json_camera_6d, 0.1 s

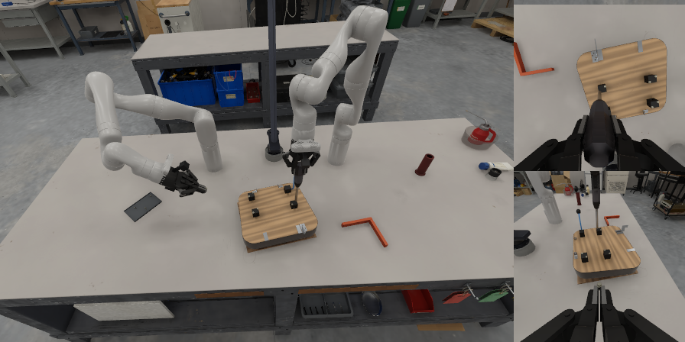R -219 68 959, 83 38 41, 3 71 -71, 2. L 157 -8 916, 4 73 68, -100 4 2, 30. Camera 929, -5 -71 -71
{"right": {"position": [-0.219, 0.068, 0.959], "rotation": [0.555, -0.598, -0.579, 0.026, 0.707, -0.706], "gripper": 0.002}, "left": {"position": [0.157, -0.008, 0.916], "rotation": [0.018, 0.684, -0.729, -0.999, 0.043, 0.016], "gripper": 0.030}}

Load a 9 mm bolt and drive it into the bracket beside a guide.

{"right": {"position": [-0.219, 0.068, 0.959], "rotation": [0.555, -0.598, -0.579, 0.026, 0.707, -0.706], "gripper": 0.000}, "left": {"position": [0.159, -0.005, 0.920], "rotation": [0.018, 0.690, -0.723, -0.999, 0.048, 0.021], "gripper": 0.020}}
